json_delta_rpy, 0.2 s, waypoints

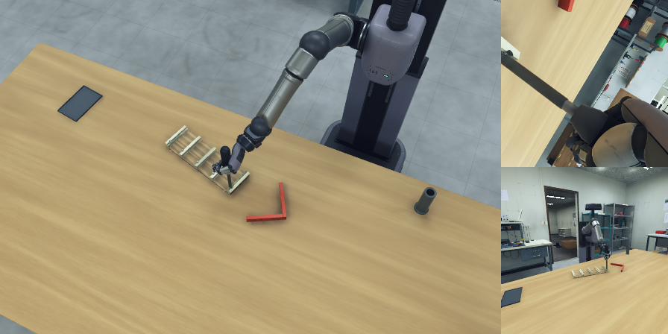R 679 -347 137, 43 -80 -43, 87 49 -5, 0, tips 13 39 101, 20 39 104, 4 32 98, -9 33 67. Base. Camera 1410 157 1552, -47 -24 -85, -44 90 -1

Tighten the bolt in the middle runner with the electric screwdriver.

{"arm": {"position": {"x": -0.5, "y": -1.5, "z": -2.5}, "rotation": {"roll": -0.4, "pitch": 0.1, "yaw": -0.1}, "thumb": {"thumb_x": -0.9, "thumb_y": 17.9, "thumb_z": -8.2}, "index": {"index_x": -7.0, "index_y": -19.0, "index_z": -11.0}, "middle": {"middle_x": -0.8, "middle_y": -3.6, "middle_z": -2.4}, "ring": {"ring_x": 0.0, "ring_y": 0.8, "ring_z": -11.3}}, "base": {"forward": 0.0, "left": 0.1, "turn_left": 0.0}}
